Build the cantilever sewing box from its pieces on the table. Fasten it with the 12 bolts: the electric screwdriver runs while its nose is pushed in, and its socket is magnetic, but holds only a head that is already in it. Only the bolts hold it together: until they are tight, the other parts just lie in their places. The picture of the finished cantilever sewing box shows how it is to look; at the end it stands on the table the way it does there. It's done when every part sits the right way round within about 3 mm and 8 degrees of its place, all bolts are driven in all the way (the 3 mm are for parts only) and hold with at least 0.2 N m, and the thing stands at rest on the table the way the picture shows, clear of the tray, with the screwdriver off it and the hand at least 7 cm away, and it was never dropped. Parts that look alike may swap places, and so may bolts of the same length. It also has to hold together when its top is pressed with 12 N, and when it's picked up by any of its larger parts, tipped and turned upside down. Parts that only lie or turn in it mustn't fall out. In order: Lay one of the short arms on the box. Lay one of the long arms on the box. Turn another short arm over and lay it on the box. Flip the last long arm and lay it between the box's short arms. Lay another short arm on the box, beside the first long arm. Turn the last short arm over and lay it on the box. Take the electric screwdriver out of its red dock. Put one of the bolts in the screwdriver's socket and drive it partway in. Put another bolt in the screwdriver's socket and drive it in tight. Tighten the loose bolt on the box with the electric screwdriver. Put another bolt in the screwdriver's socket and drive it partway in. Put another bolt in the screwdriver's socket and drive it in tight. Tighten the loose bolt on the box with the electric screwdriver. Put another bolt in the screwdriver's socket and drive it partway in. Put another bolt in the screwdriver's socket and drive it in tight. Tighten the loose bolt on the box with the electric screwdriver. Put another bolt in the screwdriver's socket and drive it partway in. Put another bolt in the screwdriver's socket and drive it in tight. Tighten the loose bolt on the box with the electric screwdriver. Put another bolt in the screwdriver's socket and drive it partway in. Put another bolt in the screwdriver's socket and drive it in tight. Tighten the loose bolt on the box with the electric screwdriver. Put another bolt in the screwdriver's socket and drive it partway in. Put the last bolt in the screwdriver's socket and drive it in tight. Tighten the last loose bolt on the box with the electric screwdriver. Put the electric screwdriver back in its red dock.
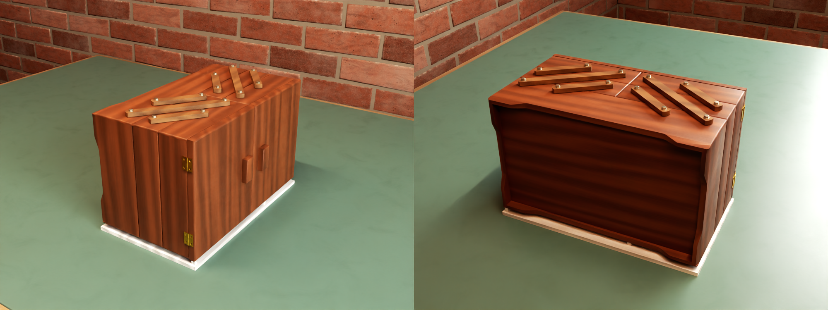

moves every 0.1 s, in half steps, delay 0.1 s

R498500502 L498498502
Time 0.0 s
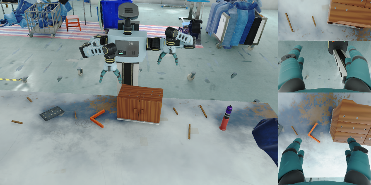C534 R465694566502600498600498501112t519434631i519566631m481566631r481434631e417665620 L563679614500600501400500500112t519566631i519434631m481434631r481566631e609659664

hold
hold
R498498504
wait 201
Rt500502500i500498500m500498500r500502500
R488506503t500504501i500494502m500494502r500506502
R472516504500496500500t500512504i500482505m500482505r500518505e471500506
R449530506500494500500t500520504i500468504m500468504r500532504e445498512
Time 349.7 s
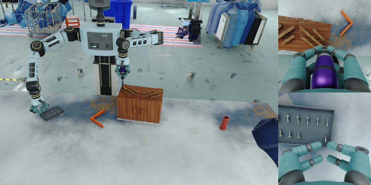C534 R338766562506600493443498418009t519487609i519513609m481513609r481487609e325672632 L484688577500600501400500500010t518513630i519487630m481493629r481506630e541639628

Li505541465m507525484r507473482
Li505541465m507525484r507473482
Li505541464m507525483r507473481
Li505541464m507525483r507473481
Li505541465m507525484r507473482
Li505541465m507525484r507473482
Li505541465m507525484r507473482
Li505541464m507525483r507473481
Li505541464m507525483r507473481
L500500502i505541465m507525484r507473482
L500502502i505541465m507525484r507473482
L500504502i505541465m507525484r507473482
L500504502i505541464m507525483r507473481
L500506502i505541464m507525483r507473481
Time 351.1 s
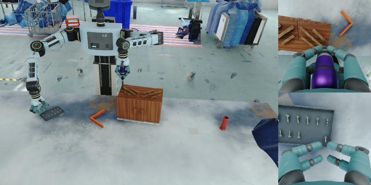C534 R338766562506600493443498418009t519487609i519513609m481513609r481487609e325672632 L484689577500600501400500500010t518513630i519487630m481493629r481506630e541639627

L500498502i505541465m507525484r507473482
Li505541465m507525484r507473482
Li505541465m507525484r507473482
Li505541465m507525484r507473482
Li505541465m507525484r507473482
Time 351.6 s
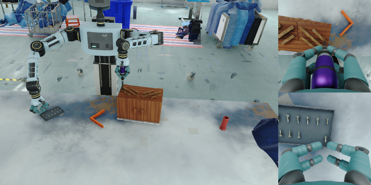C534 R338766562506600493443498418009t519487609i519513609m481513609r481487609e325672632 L484689577500600501400500499010t518513630i519487630m481493630r481506630e541639627

Li505541465m507525484r507473482
Li505541465m507525484r507473482
Li505541465m507525484r507473482
Li505541465m507525484r507473482
Li505541465m507525484r507473482
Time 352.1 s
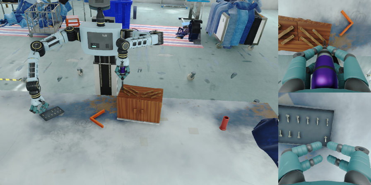C534 R338766562506600493443498418009t519487609i519513609m481513609r481487609e325672632 L484689577500600501400500500010t518513630i519487630m481493630r481506630e541639627

Li505541465m507525484r507473482
Li505541465m507525484r507473482
Li505541465m507525484r507473482
L502500504i505541465m507525483r507473481
L502504504i505541465m507525483r507473481
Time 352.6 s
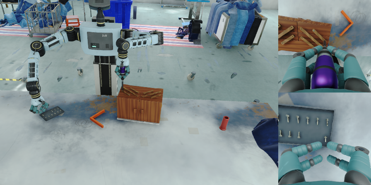C534 R338766562506600493443498418009t519487609i519513609m481513609r481487609e325672632 L484689577500600501400500500010t518513630i519487630m481493629r481506630e541639627

L502506504i505541465m507525484r507473482
L502508504i505541465m507525484r507473482
L502510502i505541465m507525484r507473482
L502510502i505541465m507525483r507473481
L500510502i505541465m507525484r507473482
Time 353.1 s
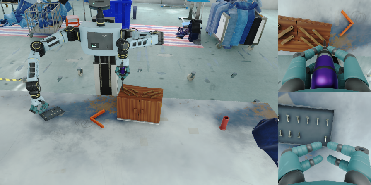C534 R338766562506600493443498418009t519487609i519513609m481513609r481487609e325672632 L484690577500600501400500500009t518513630i519487630m481493629r481506630e542640627

L502510502i505541465m507525484r507473482
Li505541465m507525484r507473482
L502508502i505541465m507525484r507473482
L502508502i505541465m507525484r507473482
Li505541465m507525484r507473482
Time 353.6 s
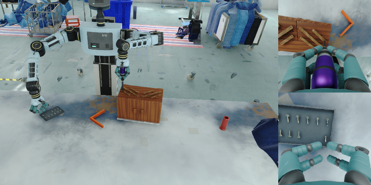C534 R338766562506600493443498418009t519487609i519513609m481513609r481487609e325672632 L484690577500600501400500499009t518513630i519487630m481493629r481506630e542640627

L502508502i505541465m507525484r507473482
Li505541465m507525484r507473482
L502510502i505541465m507525484r507473482
Li505541465m507525484r507473482
Li505541465m507525483r507473482
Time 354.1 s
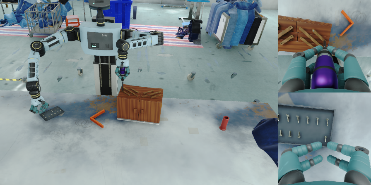C534 R338766562506600493443498418009t519487609i519513609m481513609r481487609e325672632 L484691577500600501400500499009t518513630i519487630m481493629r481506630e542640627

L500508504i505541465m507525483r507473482
Li505541465m507525484r507473482
Li505541465m507525484r507473482
Li505541465m507525483r507473482
Li505541465m507525483r507473482
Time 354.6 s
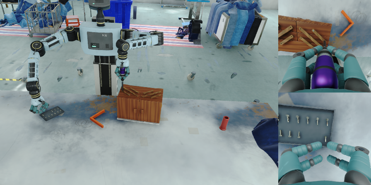C534 R338766562506600493443498418009t519487609i519513609m481513609r481487609e325672632 L484691577500600500400500499009t518513630i519487630m481493629r481506630e542640627

Li505541465m507525483r507473482
Li505541465m507525483r507473482
Li505541465m507525483r507473482
Li505541465m507525483r507473482
Li505541465m507525484r507473481
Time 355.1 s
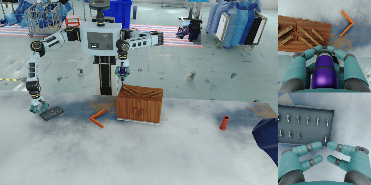C534 R338766562506600493443498418009t519487609i519513609m481513609r481487609e325672632 L484691577500600500400500499010t518513630i519487630m481493629r481506630e542640627

Lt498474484i505541465m507524484r507473481
Li505541465m507525484r507473482
Li505541465m507525483r507473481
Li505541465m507525483r507473481
Li505541465m507525483r507473481
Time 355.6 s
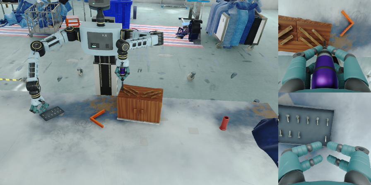C534 R338766562506600493443498418009t519487609i519513609m481513609r481487609e325672632 L484691577500600500400500499010t518513630i519487630m481493629r481506630e542640627

L502508502502500500500i505541465m507525484r507473482
Li505541465m507525484r507473482
Li505541465m507525483r507473481
Li505541465m507525483r507473481
Li505541465m507525483r507473481
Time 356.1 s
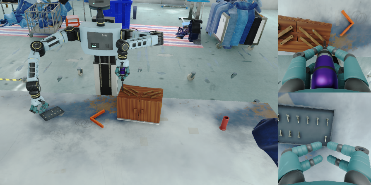C534 R338766562506600493443498418009t519487609i519513609m481513609r481487609e325672632 L484691577500600501400500499009t518513630i519487630m481493629r481506630e541640627

Li505541465m507525483r507473481
Li505541465m507525483r507473481
Li505541465m507525483r507473481
Li505541465m507525483r507473481
Li505541465m507525483r507473481
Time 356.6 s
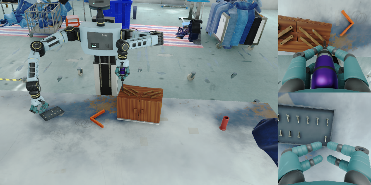C534 R338766562506600493443498418009t519487609i519513609m481513609r481487609e325672632 L484691577500600501400500499009t518513630i519487630m481493629r481506630e541640627

Li505541465m507525483r507473481
L502506502i505541465m507525483r507473481
L502498504i505541465m507525483r507473481
L502490504i505541465m507525483r507473481
L502478504i505541465m507525483r507473481
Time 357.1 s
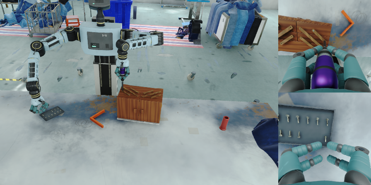C534 R338766562506600493443498418009t519487609i519513609m481513609r481487609e325672632 L484691577500600501400500499010t518513630i519487630m481493629r481506630e541640627

L502470506i505541465m507525483r506473481
L501460508i505541465m507525484r506473481
L501458512i505541465m507525484r506473481
L499470508i505541465m507525483r506473481
Li505541465m507525483r506473481
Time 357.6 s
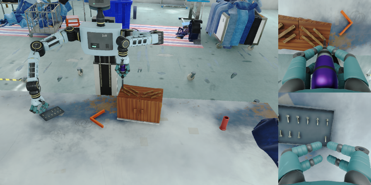C534 R338766562506600493443498418009t519487609i519513609m481513609r481487609e325672632 L484684578500600501400500499010t518513630i519487630m481493630r481506630e541638628

L500494502i505541465m507525483r506473481
Li505541465m507525483r506473481
Li505541465m507525483r506473481
Li505541465m507525483r506473481
Li505541465m507525483r506473481
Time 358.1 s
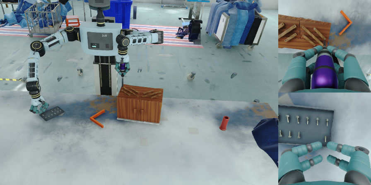C534 R338766562506600493443498418009t519487609i519513609m481513609r481487609e325672632 L484683579500600501400500499010t518513630i519487630m481493629r481506630e541638628

Li505541465m507525483r506473481
L502498502i505541465m507525483r506473481
Li505541465m507525483r506473481
Li505541465m507525483r506473481
Li505541465m507525483r506473481
Li505541465m507525483r506473481
Li505541465m507525483r506473481
Li505541465m507525483r506473481
Li505541465m507525483r506473481
Li505541465m507525483r506473481
Li505541465m507525483r506473481
Li505541465m507525483r506473481
Li505541465m507525483r506473481
Li505541465m507525483r506473481
Li505541465m507525483r506473481
Li505541465m507525483r506473481
Li505541465m507525483r506473481
Li505541465m507525483r506473481
Li505541465m507525483r506473481
Li505541465m507525483r506473481
Li505541465m507525483r506473481
Li505541465m506525483r506473481
Li505541465m506525483r506473481
Li505541465m506525483r506473481
Li505541465m506525483r506473481
Li505541465m506525483r506473481
Li505541465m506525483r506473481
Li505541465m506525483r506473481
Li505541465m506525483r506473481
Li505541465m506525484r506473481
Li505541465m506525484r506473481
Li505541465m506525483r506473481
Li505541465m506525483r506473481
Li505541465m506525483r506473481
Li505541465m506525483r506473481
Li505541465m506525483r506473481
Li505541465m506525484r506473481
Li505541465m506525484r506473481
Li505541465m506525483r506473481
Li505541465m506525483r506473481
Li505541465m506525483r506473481
Li505541465m506525484r506473481
Li505541465m506525484r506473481
Li505541465m506525483r506473481
Li505541465m506525483r506473481
Li505541465m506525483r506473481
Li505541465m506525484r506473481
Li505541465m506525484r506473481
R502504502 Li505541465m506525483r506473481
R502508502t500501499i500499499m500499499r500501499 Li505541465m506525483r506473481
R502512502t500501500i500499500m500499500r500501500 Li505541465m506525483r506473481
R502512502t500501499i500499499m500499499r500501499 Li505541465m506525484r506473481
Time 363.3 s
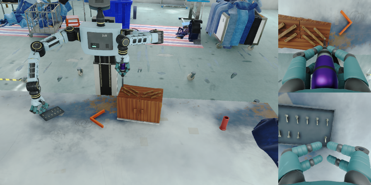C534 R338768562506600493443498418008t519488609i519512609m481512609r481488609e326673632 L484683578500600501400500499010t518513630i519487630m481493629r481506630e541638628

R502512502t500501500i500499500m500499500r500501500 Li505541465m506525484r506473481
R502512502 Li505541465m506525483r506473481
R502512504 Li505541465m506525483r506473481
R502512504 Li505541465m506525484r506473481
R500510504 Li505541465m506525484r506473481
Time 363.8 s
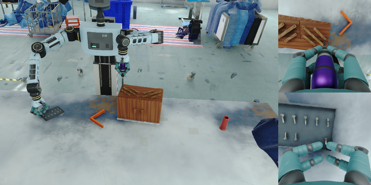C534 R338770562506600493443498418006t519489609i519511609m481511609r481489609e327674631 L484684578500600501400500499010t518513630i519487630m481493629r481506630e541638628

R500508502 Li505541465m506525484r506473481
R500506502 Li505541465m506525483r506473481
R502506502 Li505541465m506525483r506473481
R502504502 Li505541465m506525483r506473481
R500498502 Li505541465m506525484r506473481
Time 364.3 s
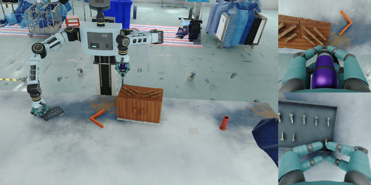C534 R338772562506600493443498418006t519489609i519511609m481511609r481489609e328675631 L484683579500600501400500499010t518513630i519487630m481493629r481506630e541638628

Ri500501501 Li505541465m506525484r506473481
Rr500499501 Li505541465m506525483r506473481
Li505541465m506525483r506473481
Li505541465m506525483r506473481
R502498502 Li505541465m506525484r506473481
Li505541465m506525484r506473481
Li505541465m506525483r506473481
R500506502 Li505541465m506525483r506473481
R500512502500498500500t500505500i500496500m500495500r500504500 Li505541465m506525483r506473481
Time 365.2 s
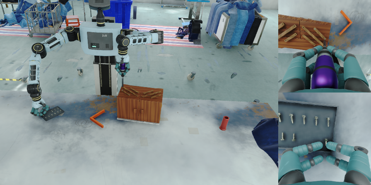C534 R338772562506600493443498418006t519489609i519511609m481511609r481489609e328675631 L484683578500600501400500499010t518513630i519487630m481493629r481506630e541638628

R500514502i500495500r500505500 Li505541465m506525484r506473481
Rt500505500 Li505541465m506525484r506473481
Rt500504500i500496500m500496501r500504501 Li505541465m506525483r506473481
Rt500501500i500499500m500499501r500502501 Li505541465m506525483r506473481
Ri500498499m500499500r500501500 Li505541465m506525483r506473481
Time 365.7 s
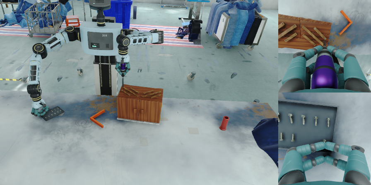C534 R338772562505600493444498417000t519495608i519506608m481506608r481493608e329676630 L484684579500600501400500499010t518513630i519487630m481493629r481506630e541638628

Rt500501499i500497498m500498499r500502499 Li505541465m506525484r506473481
R500510504 Li505541465m506525484r506473481
R500508504r500503500 Li505541465m506525483r506473481
R500506506 Li505541465m506525483r506473481
Li505541465m506525483r506473481
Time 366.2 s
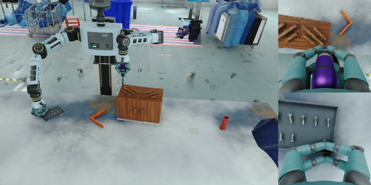C534 R338772562506600493444498417000t519495607i519506608m481506607r481494607e328676630 L484684579500600501400500499010t518513630i519487630m481493629r481506630e541638628

R500504506m500497500r500502500 Li505541465m506525483r506473481
R500502504 Li505541465m506525483r506473481
Li505541465m506525483r506473481
R500500504m500497499r500503499 Li505541465m506525483r506473481
Rt500502499i500497498m500496498 Li505541465m506525483r506473481
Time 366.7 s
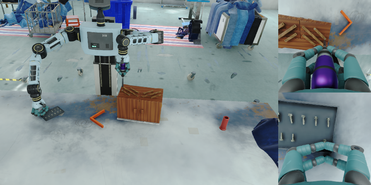C534 R338772562506600493444498417000t519495608i519505608m481506607r481494607e328675630 L484684578500600501400500499010t518513630i519487630m481493629r481506630e541638628

R500498504i500496498r500504498 Li505541465m506525483r506473481
R500496504t500503498m500495497 Li505541465m506525483r506473481
Li505541465m506525483r506473481
R500494504 Li505541465m506525483r506473481
Ri500495497 Li505541465m506525483r506473481
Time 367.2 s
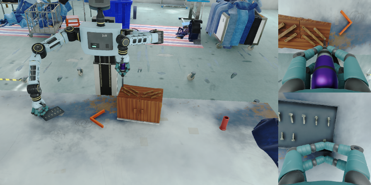C534 R338772562506600494444498417000t519495608i519505608m481506608r481494608e328675631 L484683578500600501400500499010t518513630i519487630m481493629r481506630e541638628

R500492502 Li505541465m506525483r506473481
R500490502 Li505541465m506525483r506473481
R502486502t500503498 Li505541465m506525483r506473481
R502484502 Li505541465m506525484r506473481
R502480502 Li505541465m506525484r506473481
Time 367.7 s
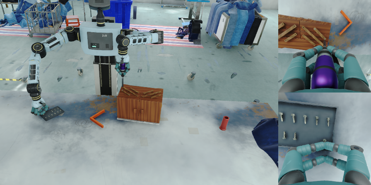C534 R338770562506600493444498417000t519495608i519505608m481506608r481494608e327674631 L484683578500600501400500499010t518513630i519487630m481493630r481506630e541638628

R500480502 Li505541465m506525483r506473481
R500484502 Li505541465m506525483r506473481
R500490502 Li505541465m506525483r506473481
Li505541465m506525483r506473481
Li505541465m506525483r506473481
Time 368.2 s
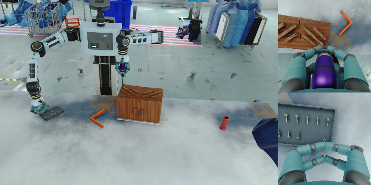C534 R338767562506600493444498417000t519495608i519505608m481506608r481494608e326673632 L484683578500600501400500499010t518513630i519487630m481493629r481506630e541638628

Li505541465m506525484r506473481
Li505541465m506525484r506473481
Li505541465m506525483r506473481
Li505541465m506525483r506473481
Li505541465m506525483r506473481
Li505541465m506525483r506473481
Li505541465m506525484r506473481
Li504541465m506525484r506473481
Li504541465m506525483r506473481
Li504541465m506525483r506473481
R504488504498500498500 L492496503500498504500i504541465m506525483r506473481
R509472507498498496500 L476494504501496508500i504541465m506525483r506473481
R529460512497496492500 L456494504505494514500i504541465m506525483r506473481
R553462520495492484500 L442494503507494519500i504541465m506525484r506473481
R576468526494490477500 L431494505508492523500i504541465m506525484r506473481
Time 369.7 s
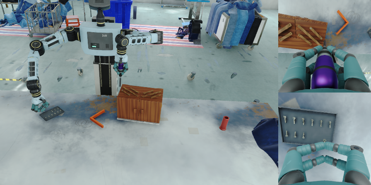C534 R342762564510599492445499416000t519495608i519505608m481506608r481494608e323670635 L478683579493600504400493497010t518513630i519487630m481493630r481506630e539638626

R590476529492488473500 L427494504508490525500i504541465m506525483r506473481
R598480534492486473500 L421500506510490529500i504541465m506525483r506473481
R597480536490486473500 L417508507510488531500i504541465m506525483r506473481
R597480536490486473500 L419524506511488533500i504541465m506525483r506473481
R600478534490488471500 L425542504513486535500i504541465m506525483r506473481
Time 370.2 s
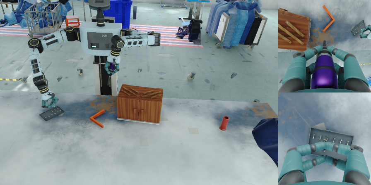C534 R362758570529595487454502411000t519495608i519505608m481506608r481494608e319670640 L460684579474596509404475488010t518513630i519487630m481493629r481506630e535641621

R602476532490488471500 L436560503513486535500i504541465m506525483r506473481e495542488
R602476530488488471500e498502504 L446570504513488533500i504541465m506525483r506473481
R600478530488488473500 L454576504514488531500i504541465m506525483r506473481
R598480530486488473500 L459578505514490531500i504541465m506525483r506473481
R598482532486488473500 L463578505512490527500i504541465m506525483r506473481
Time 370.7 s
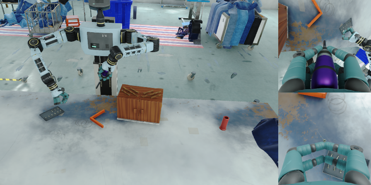C534 R383753576548586483462503408000t519495608i519505608m481506608r481494608e318670642 L447698580451586516414455476010t518513630i519487630m481493629r481506630e534651619

R598484534486488473500 L465574507510490525500i504541465m506525483r506473481
R598482534486488473500 L467568509509492519500i504541465m506525483r506473481
R598482534486488473500 L467564511507494515500i504541465m506525483r506473481
R594484532486490473500 L467556509503496510500i504541465m506525483r506473481
R590490531486490475500 L469548510502498506500i504541465m506525483r506473481
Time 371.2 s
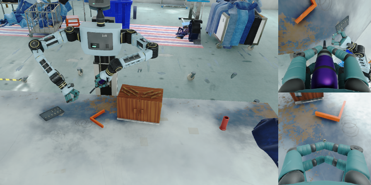C534 R404749582564574479470500405000t519495608i519505608m481506608r481494608e319674642 L440713581439577519422446469010t518513630i519487630m481493629r481506630e533661618

R570504526488492479500 L473538508502498504500i504541465m506525483r506473481
R545520520 L477530508i504541465m506525483r506473481
R521524512495498492500 L483520507t499474484i504541465m506525483r506473481
Li504541465m506525483r506473481
Li504541465m506525484r506473481
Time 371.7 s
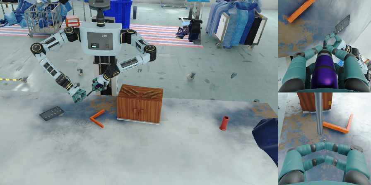C534 R414752585572566478473497404000t519495608i519505608m481506608r481494608e321680641 L435719582438576519423445468009t519513630i519487630m481493629r481506630e530664616

Lt498474484i504541465m506525484r506473481
Li504541465m506525484r506473481
Rr500505497 Li504541465m506525484r506473481
Li504541465m506525484r506473481
Li504541465m506525484r506473481
Li504541465m506525484r506473481
Li504541465m506525484r506473481
Li504541465m506525484r506473481
Li505541465m506525484r506473481
Li505541465m506525484r506473481
Li505541465m506525484r506473481
Li505541465m506525484r506473481
Li505541465m506525484r506473481
Li505541465m506525484r506473481
Li505541465m506525484r506473481
Li505541465m506525484r506473481
Li505541465m506525484r506473481
Li505541465m506525484r506473481
L500500500494506502500i505541465m506525484r506473481
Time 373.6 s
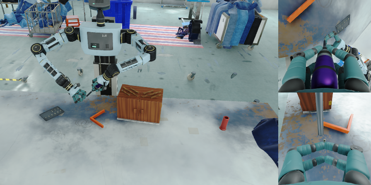C534 R414752585572565478473497404000t519495608i519504608m481506608r481494608e321680641 L435719582438576519423445468009t518513630i519487630m481493629r481506630e530664616

L498502498488514503500i505541465m506525484r506473481
L496504496482520505500i505541465m506525484r506473481
L496504494482522505500i505541465m506525484r506473481
L496504496484518503500i505541465m506525484r506473481
R500498502 L496506500i505541465m506525484r506473481
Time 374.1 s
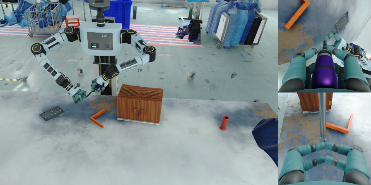C534 R414752585572565478473497404000t519495608i519504608m481506608r481494608e321680641 L434721581438576519421441483009t518513630i519487630m481493629r481506630e529665616

Li505541465m506525484r506473481
L498502504i505541465m506525484r506473481
Li505541465m506525484r506473481
R502498502 Li505541465m506525484r506473481
L502498502i505541465m506525484r506473481
Li505541465m506525484r506473481
Li505541465m506525484r506473481
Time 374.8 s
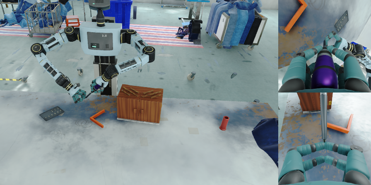C534 R414752585572565478473497404000t519495608i519504608m481506608r481494608e321680641 L434722581439577518421440486009t518513630i519487630m481493629r481506630e528666616

Li505541466m506525484r506473481
Li505541466m506525484r506473481
Li505541465m506525484r506473481
Li505541465m506525484r506473481
Rt500504497i500494495m500493496r500506496 Li505541466m506525484r506473481
R502498500t500507494i500490491m500490492r500510492 Li505541466m506525484r506473481
R504498498m500489492 Li505541466m506525484r506473481
Li505541466m506525484r506473481
R504498500t500507495r500510492 Li505541466m506525484r506473481
Li505541466m506525484r506473481
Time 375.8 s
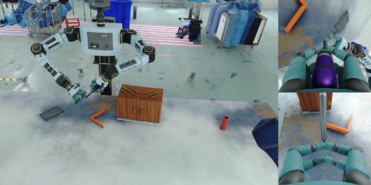C534 R414752585572566478473497404000t519495608i519504608m481505608r481494608e322680641 L434722581439577518421440486009t518513630i519487630m481493629r481506630e528666616

Li505541466m506525484r506473481
R502498504 Li505541466m506525484r506473481
R502496504 Li505541466m506525484r506473481
R500496502 Li505541466m506525484r506473481
Li505541466m506525484r506473481
R500498500 Li505541466m506525484r506473481
Li505541466m506524484r506473481
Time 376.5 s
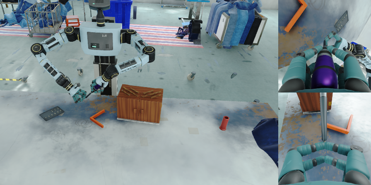C534 R414752585572565478473497404000t519495608i519504608m481505608r481494608e322680641 L433722581438577518421440486009t518513630i519487630m481493629r481506630e528666616

R502498500 Li505541466m506524484r506473481
Li505541466m506525484r506473481
R504498502 L502498504500502500500i505541466m506525484r506473481
R502498504 Li505541466m506525484r506473481
Li505541466m506524484r506473481
R500496502 Li505541466m507525484r506473481
Li505541466m507525484r506473481
Li505541466m507524484r506473481
R502498500 Li505541466m507524484r506473481
